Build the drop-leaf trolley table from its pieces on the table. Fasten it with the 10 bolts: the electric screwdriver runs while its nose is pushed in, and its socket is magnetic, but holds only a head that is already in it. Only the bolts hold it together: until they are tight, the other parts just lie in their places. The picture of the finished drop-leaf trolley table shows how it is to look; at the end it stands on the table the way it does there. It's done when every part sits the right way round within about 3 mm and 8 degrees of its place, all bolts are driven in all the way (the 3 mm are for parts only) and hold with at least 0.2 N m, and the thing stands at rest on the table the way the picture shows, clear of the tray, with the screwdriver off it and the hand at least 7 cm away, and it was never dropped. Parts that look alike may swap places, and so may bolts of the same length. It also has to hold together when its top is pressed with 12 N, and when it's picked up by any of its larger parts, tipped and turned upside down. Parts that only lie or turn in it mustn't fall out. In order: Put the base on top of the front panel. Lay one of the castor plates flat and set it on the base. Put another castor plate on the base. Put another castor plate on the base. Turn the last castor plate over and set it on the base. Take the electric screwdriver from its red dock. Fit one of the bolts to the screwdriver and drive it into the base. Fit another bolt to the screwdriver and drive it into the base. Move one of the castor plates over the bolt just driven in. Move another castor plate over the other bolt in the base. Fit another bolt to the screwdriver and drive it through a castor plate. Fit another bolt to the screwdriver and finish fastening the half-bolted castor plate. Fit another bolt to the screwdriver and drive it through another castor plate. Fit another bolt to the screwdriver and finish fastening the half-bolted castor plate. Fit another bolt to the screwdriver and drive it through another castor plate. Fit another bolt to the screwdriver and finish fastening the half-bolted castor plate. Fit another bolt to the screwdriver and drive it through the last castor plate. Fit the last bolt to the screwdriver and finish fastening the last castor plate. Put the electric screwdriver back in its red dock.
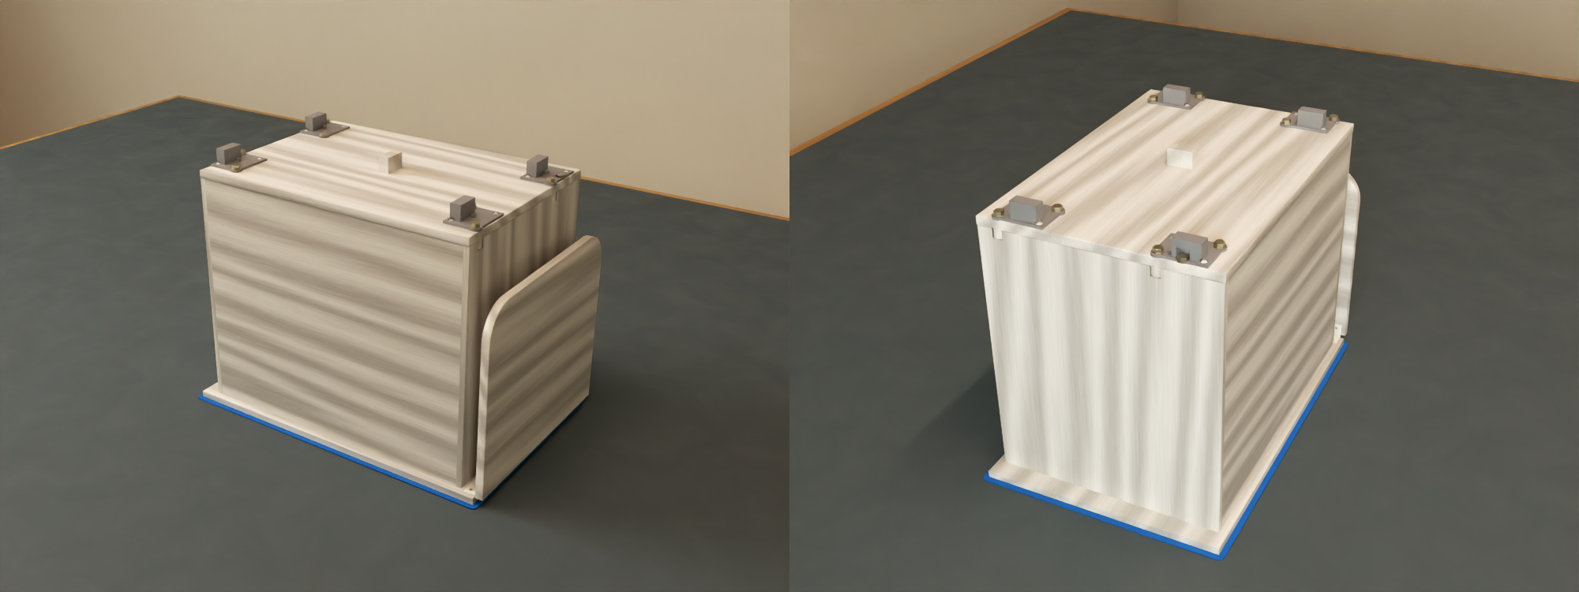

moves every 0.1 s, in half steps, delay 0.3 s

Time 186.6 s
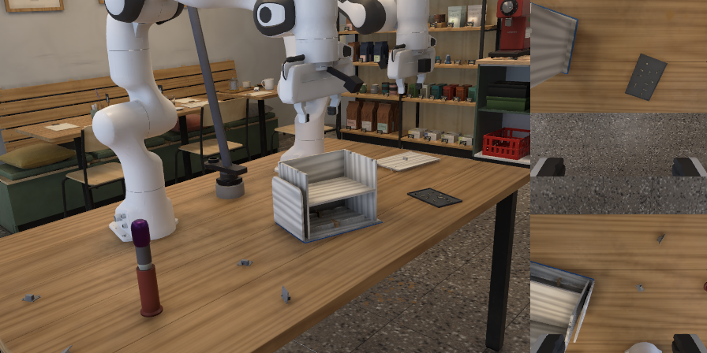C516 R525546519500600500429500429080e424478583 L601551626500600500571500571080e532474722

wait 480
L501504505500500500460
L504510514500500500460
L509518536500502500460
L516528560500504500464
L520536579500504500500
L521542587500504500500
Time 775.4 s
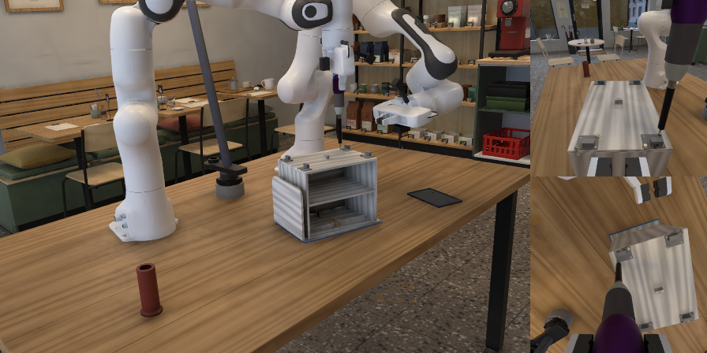C516 R548545621501600500516500401037e430478601 L576570615411516458458499591010e557483697

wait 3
R502500501
R502502501
R502504501
R503504499
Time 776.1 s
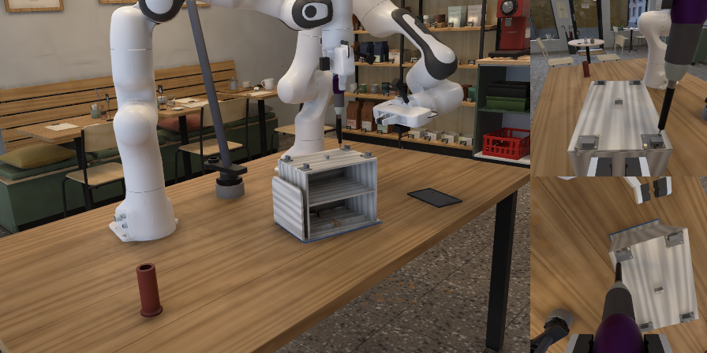C516 R548545621501600500516500401037e430478601 L576570615411516458458499591010e557483697

R503504499
R502504501
R500502500
R500502500
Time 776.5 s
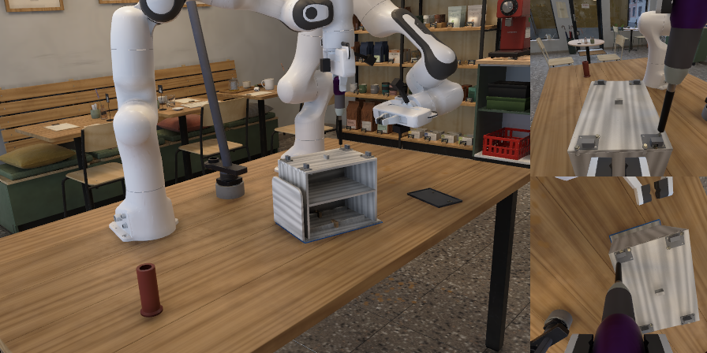C516 R549546621501600500516500401037e430478601 L576570615411516458458499591010e557483697

hold
hold
hold
hold
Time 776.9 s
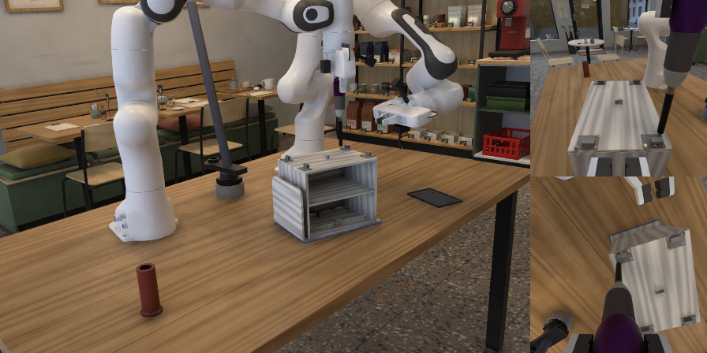C516 R549547621501600500516500401037e431479601 L576570615411516458458499591010e557483697

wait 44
R500500500
R500504500
R500508500
R500510500
R500510500
R499512502
R499512502
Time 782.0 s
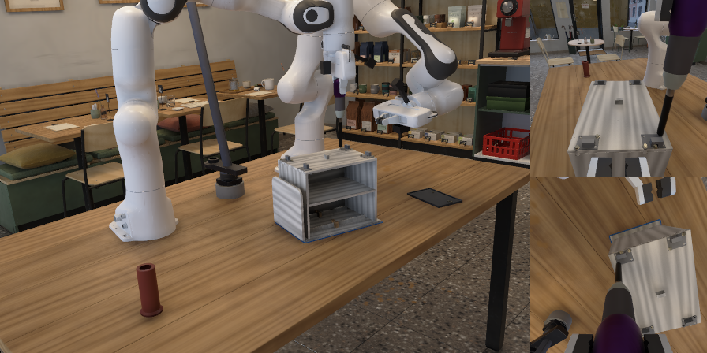C516 R549548621501600500516500401037e431479601 L576570615411516458458499591010e557483697

hold
R500510500
hold
hold
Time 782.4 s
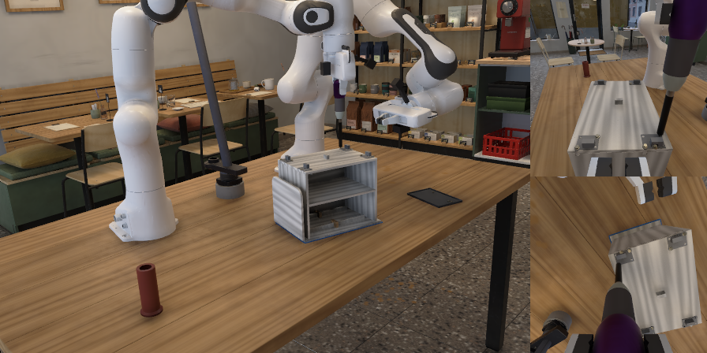C516 R549549621501600500516500401037e431479601 L576570615411516458458499591010e557483697

R500510500
R500512500
hold
R501512498
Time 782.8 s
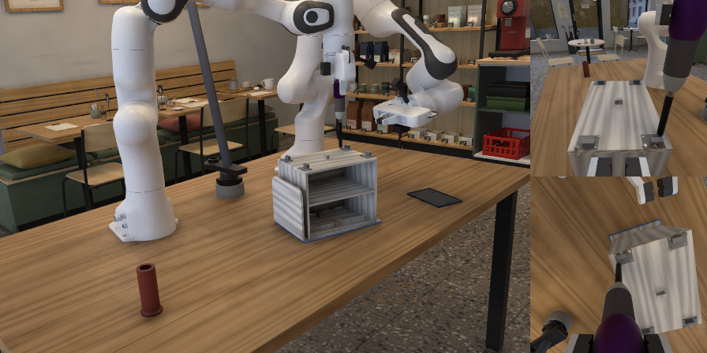C516 R549549621501600500516500401037e431479601 L576570615411516458458499591010e557483697

R501512498
hold
hold
hold
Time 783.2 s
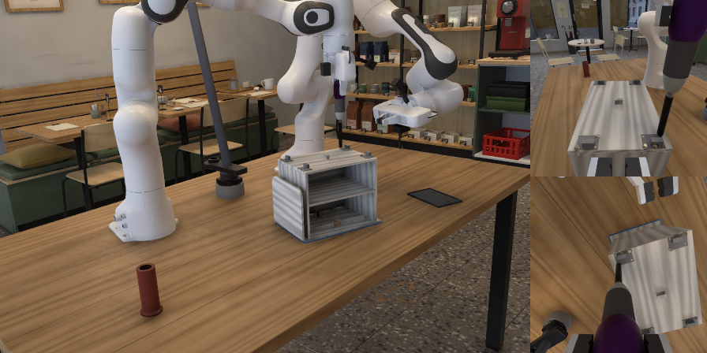C516 R549549621501600500516500401037e431479601 L576570615411516458458499591010e557483697

hold
R500512500
hold
hold
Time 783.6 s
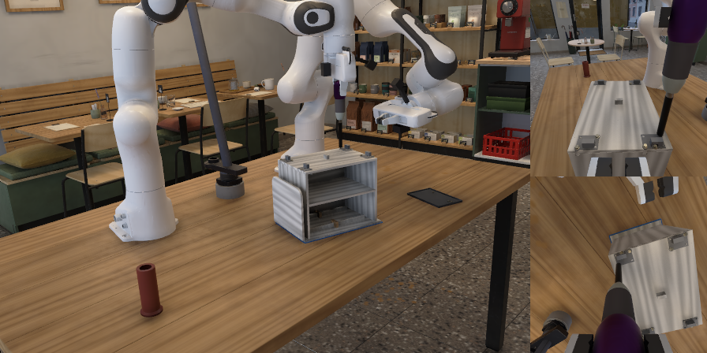C516 R549549621501600500516500401037e431479601 L576570615411516458458499591010e557483697

R500512500
hold
hold
R500512500
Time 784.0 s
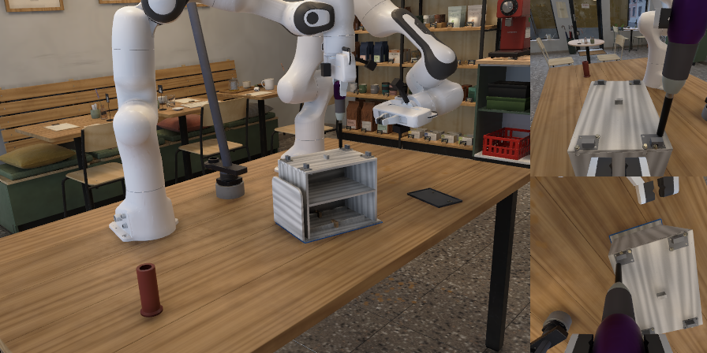C516 R549549621501600500516500401037e431479601 L576570615411516458458499591010e557483697

hold
R500512500
hold
R500512500
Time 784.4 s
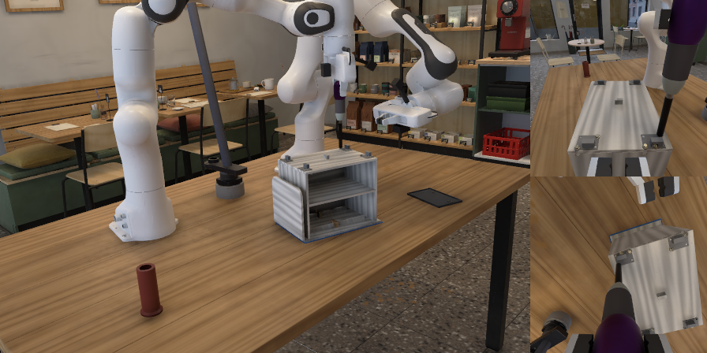C516 R549550621501600500516500401037e431479601 L576570615411516458458499591010e557483697

hold
R500512500
hold
hold
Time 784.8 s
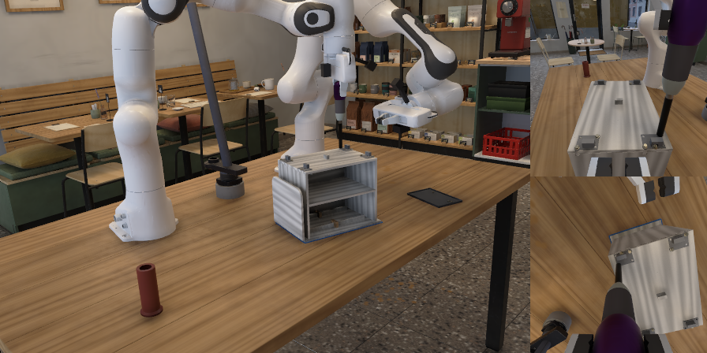C516 R549550621501600500516500401037e431479601 L576570615411516458458499591010e557483697

hold
hold
hold
hold
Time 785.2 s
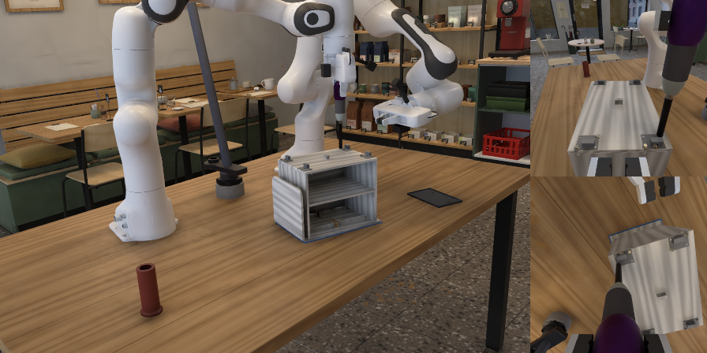C516 R549550621501600500516500401037e431479601 L576570615411516458458499591010e557483697

hold
hold
hold
hold
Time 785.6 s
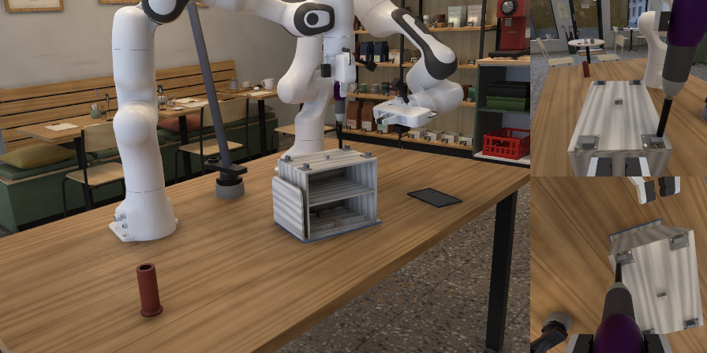C516 R549550621501600500516500401037e431479601 L576570615411516458458499591010e557483697

hold
hold
hold
hold
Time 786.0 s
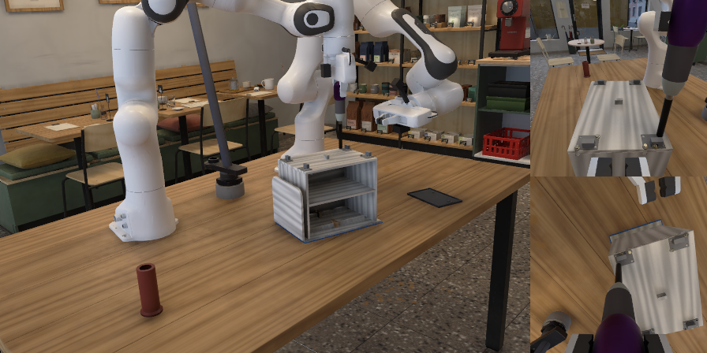C516 R549550621501600500516500401037e431479601 L576570615411516458458499591010e557483697

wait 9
R502506501
R502498501
R500494500
R499490502
R500478500
R502464501
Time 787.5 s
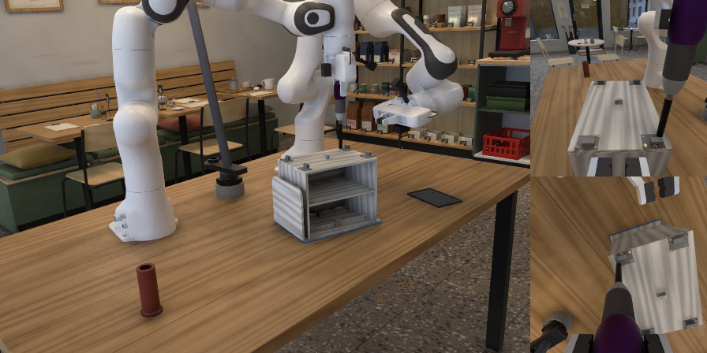C516 R549549621500600500516500401037e432479601 L576570615411516458458499591010e557483697

R500464500
R498476499
R498486499
hold
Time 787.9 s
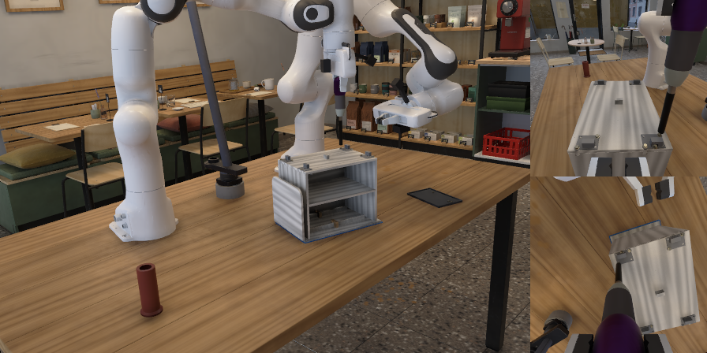C516 R549545621502600500516500401037e430479601 L576570615411516458458499591010e557483697

hold
hold
hold
hold
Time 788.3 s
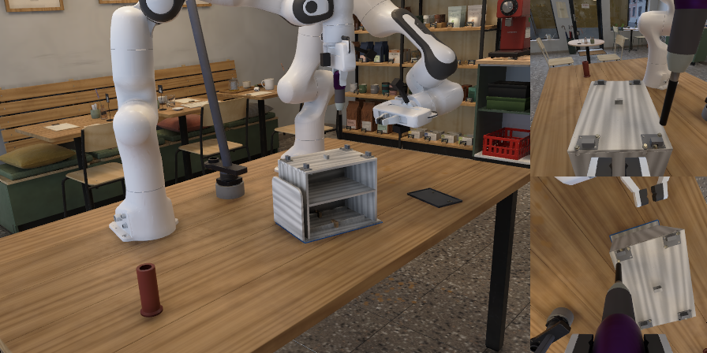C516 R549542621501600500516500401037e430478601 L576570615411516458458499591010e557483697

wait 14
R500496500 L504498500
R501486498 L515498506
R497474494 L531496514
R485468482 L555494525501500498500
R470472468 L572498536508500495500
R451486450 L577518543521498484500
R437498437 L575540546533494475503
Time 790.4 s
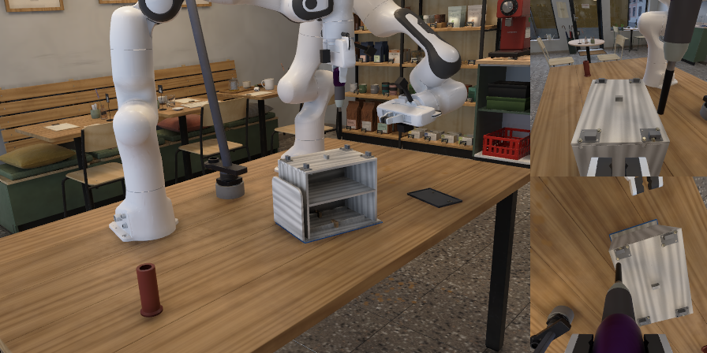C516 R548539620501600500516500401037e430478601 L581570617411517458458499591010e558483697

R429502428 L567564544546488465503
R427502427 L561584543555484458503
R428502425 L556590540557480455495
R429500428e430498482 L559592542556476452500
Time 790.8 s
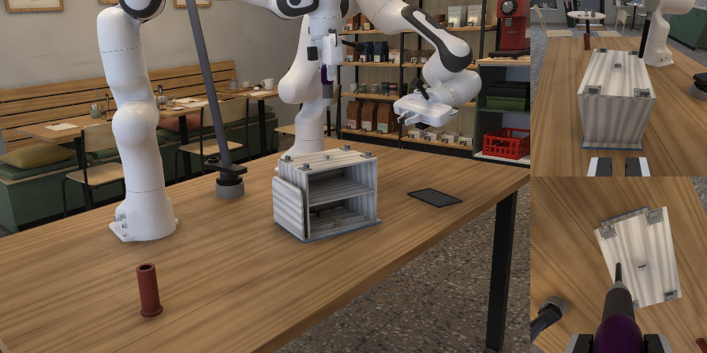C516 R537537609502600500516500401037e419475598 L597575626415535460454489588011e562484698

R428500425 L558588539554474448500
R428500425 L558584536550472446500
R435500434 L556580540546468446500
R446500445 L554582541541466446500
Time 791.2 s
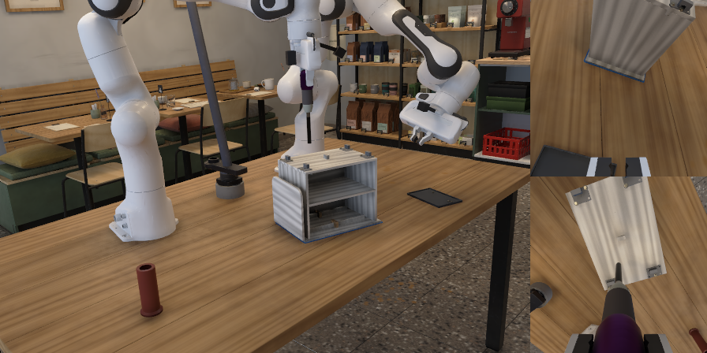C516 R522538594502600500516500401037e403474595 L610594635438573471435473571005e559483698

R464500463 L551584539537466445500
R478500478 L544588531529472450500
L531588523520480463500
L519582516511488477500
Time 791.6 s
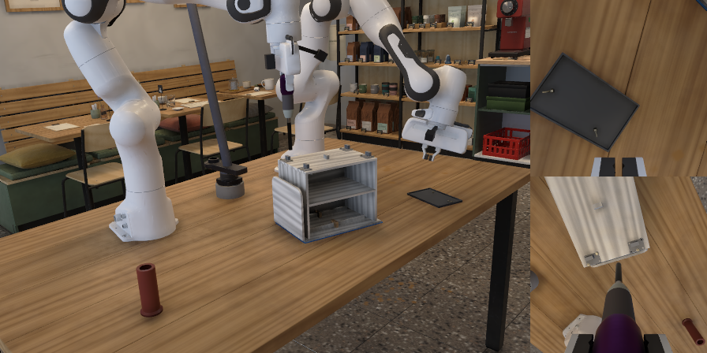C516 R509538581502600500516500401037e389476593 L622611644475596489412483545005e557484695

L507560509
L501538503501500494500
R500498500 L500516500
L498506499
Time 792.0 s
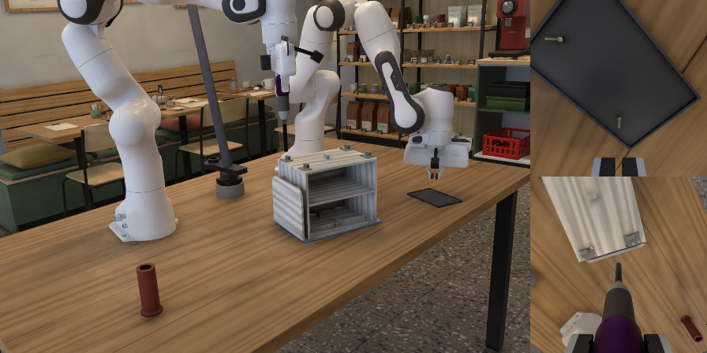C516 R507538579501600500516500401037e387476593 L628628648498600500405498531005e560491683

L500500500500500500500
hold
hold
hold
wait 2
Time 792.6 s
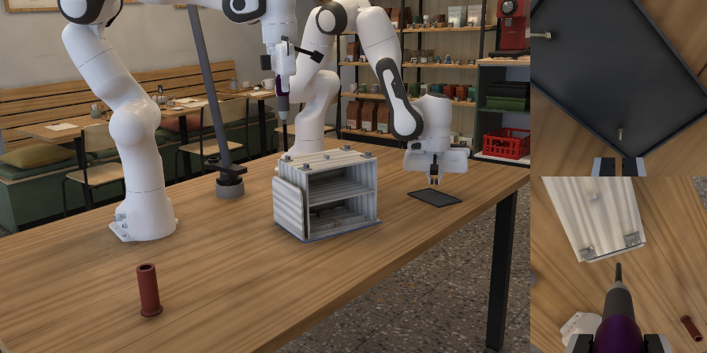C516 R507538579501600500516500401037e387476593 L628632649500600500405500532005e562493680

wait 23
L500502500503500499500
L500506500511500497500
L499508502520500493500
L499510502529502490500
L499512502532502489500e452532439
L499516502529500490500
L502516501524500491500e457540447
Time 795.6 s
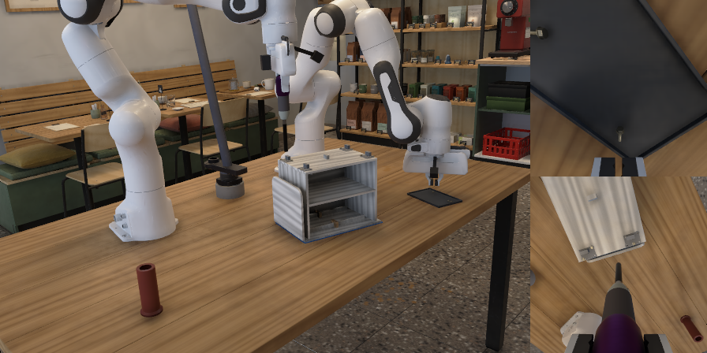C516 R507538579501600500516500401037e387476593 L628633649502600508405499532005e559495676

L502514501e470530461
L498510499
L497506498e488510488
L491504495
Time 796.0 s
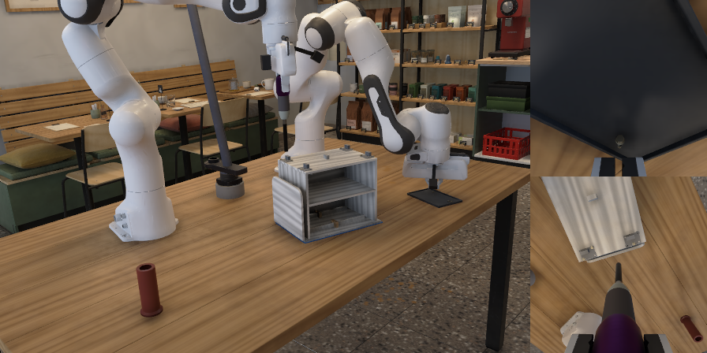C516 R507538579501600500516500401037e387476593 L628636649509596528405499532005e550502665

L491502492
L491502495495500501500
L491504495483500506500
L497506501474500508500
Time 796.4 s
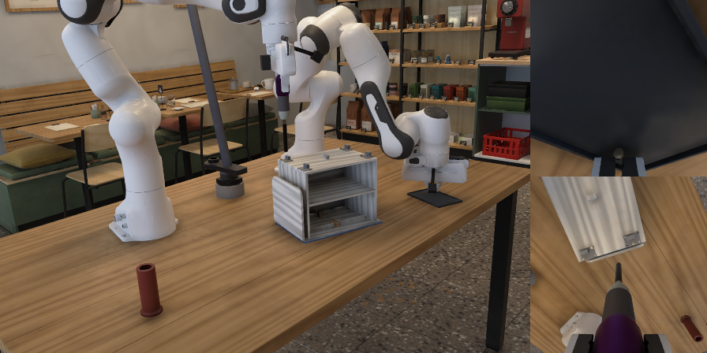C516 R507538579501600500516500401037e387476593 L627637649510595529405500532005e547505662

L500504500471500510500
L500502500471500510500
L501502498474500508500
L503500499483500506500
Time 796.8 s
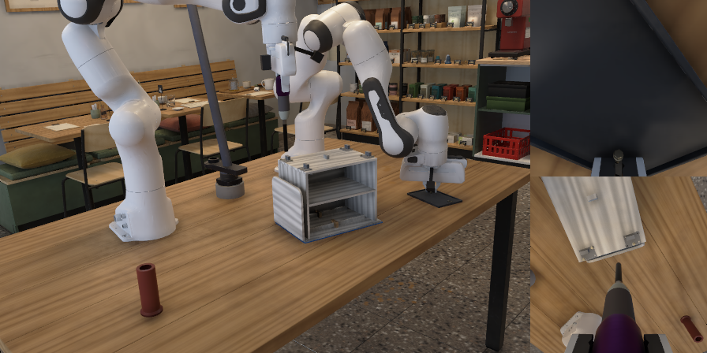C516 R507538579502600500516500401037e387476593 L626638648507598519405500532005e552502665

L501500498491500504500
L502500501
L500500500
hold
